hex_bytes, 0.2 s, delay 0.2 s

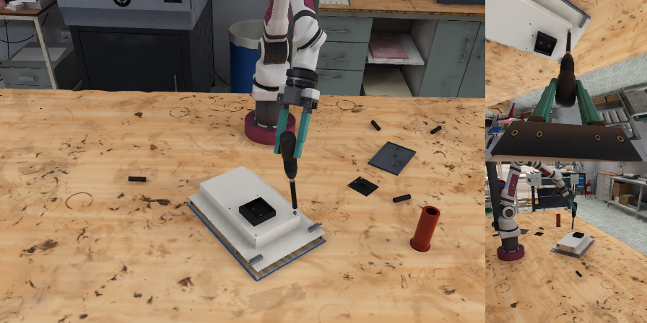R 100 560 797, -17 85 -50, 84 -14 -53, 37. Camera 815, 0 60 80, 100 0 0

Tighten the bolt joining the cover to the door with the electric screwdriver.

8117ED8287F180E805FD9
